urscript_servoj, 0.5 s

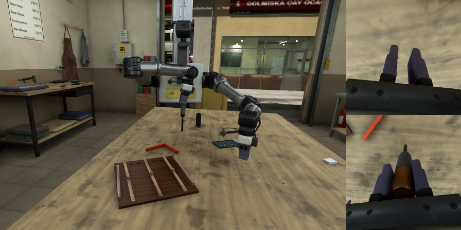R joints 103 12 -89 126 107 -96 24, 299 -8 1023, 0 -20 -98, -100 0 0, 30. L joints 67 25 -63 62 64 -94 87, 662 230 843, 0 0 -100, -83 55 0, 20. Torso joints 269. Base. Camera 1451 -155 1235, -97 8 -25, 7 100 2
servoj([1.7945, 0.2162, -1.5504, 2.2069, 1.8684, -1.6841, 0.4184]) # right
rq_move(173) # right
servoj([1.1779, 0.4418, -1.1015, 1.0783, 1.1213, -1.6487, 1.5196]) # left
rq_move(201) # left
set_torso([0.269])
set_base([0.000, 0.000, 0.0000])

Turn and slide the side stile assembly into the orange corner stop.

servoj([1.7952, 0.2214, -1.5503, 2.2062, 1.8676, -1.6865, 0.4132]) # right
rq_move(255) # right
servoj([1.1811, 0.4358, -1.1018, 1.0697, 1.1204, -1.6466, 1.5164]) # left
set_base([-0.002, -0.012, -0.1955])
